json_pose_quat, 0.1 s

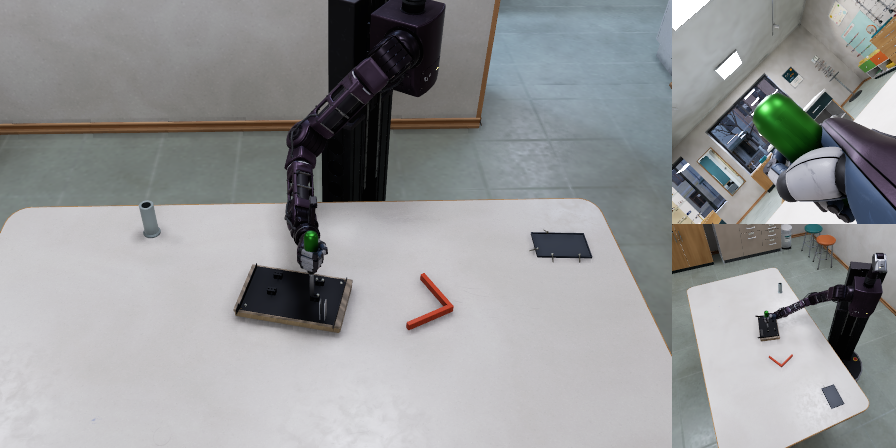R 200 -666 194, 98 -15 9, -16 -98 13, 0, tips 30 54 86, 17 31 58, 5 29 58, -8 26 54, -18 25 52. Base. Camera 819 -1646 1328, -39 64 -66, 85 53 1
{"arm": {"position": [0.200, -0.666, 0.194], "rotation": [0.103, 0.674, -0.007, 0.731], "gripper": 0.000, "thumb": [0.030, 0.054, 0.086], "index": [0.017, 0.031, 0.058], "middle": [0.005, 0.029, 0.058], "ring": [-0.008, 0.026, 0.054], "little": [-0.018, 0.025, 0.052]}, "base": [0.000, 0.000, 0.000]}

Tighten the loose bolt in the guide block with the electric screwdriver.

{"arm": {"position": [0.200, -0.666, 0.191], "rotation": [0.103, 0.670, -0.009, 0.735], "thumb": [0.029, 0.055, 0.085], "index": [0.017, 0.039, 0.046], "middle": [0.004, 0.039, 0.050], "ring": [-0.009, 0.036, 0.046], "little": [-0.017, 0.033, 0.040]}}
